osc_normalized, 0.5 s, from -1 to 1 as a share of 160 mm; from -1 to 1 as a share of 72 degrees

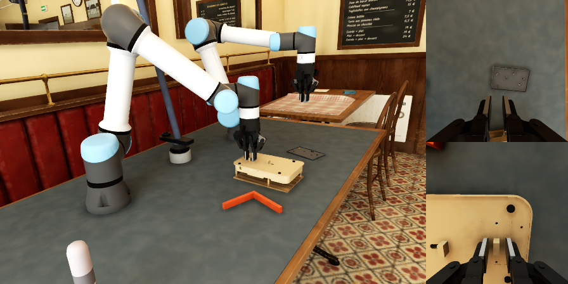R 364 23 846, 1 -1 -100, -100 0 -1, 24. L 429 399 1012, -1 0 -100, 98 -20 -1, 16. Camera 913 -887 1257, -59 74 -32, 79 61 -6

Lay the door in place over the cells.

[0.003, -0.022, 0.094, 0.000, 0.000, 0.000, -0.42, 0.003, -0.004, 0.058, 0.000, 0.000, -0.014, 0.47]
